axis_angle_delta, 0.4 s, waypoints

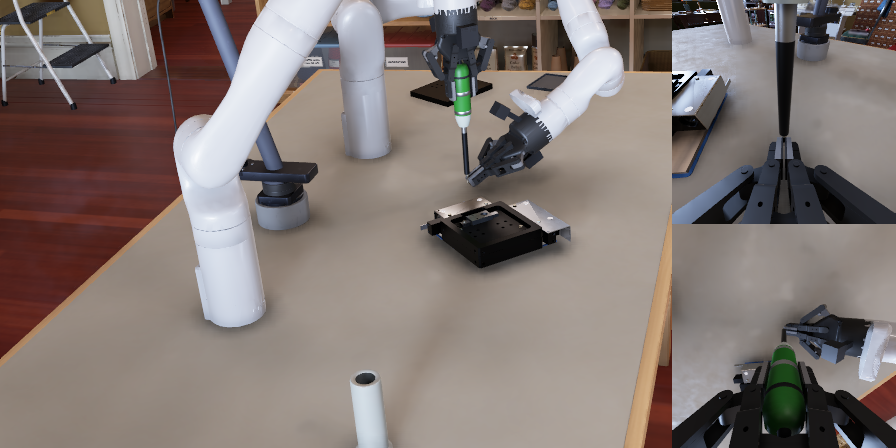R 320 149 217, 2 -2 -100, 77 64 0, 31. L 340 165 34, -68 -57 -46, -65 76 0, 2. Camera 810 -1582 851, -36 82 -44, 93 35 -12

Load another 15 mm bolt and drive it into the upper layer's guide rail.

right position: 0.0 0.0 0.0; rotation: 0.00 0.00 1.00 6.2; gripper: 0.0
left position: 0.0 0.0 0.0; gripper: 0.0
